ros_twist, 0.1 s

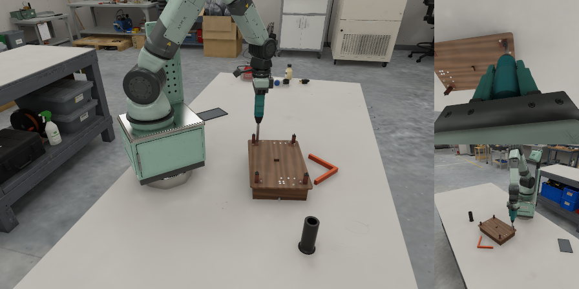R 63 375 225, 1 0 -100, -88 47 -1, 36. Camera 920 -245 697, -76 39 -52, 46 89 -2

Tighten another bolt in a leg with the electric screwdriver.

twist: {linear: {x: 0.000, y: 0.000, z: 0.000}, angular: {x: 0.00, y: 0.00, z: 0.00}}
gripper: {position: 0.000}
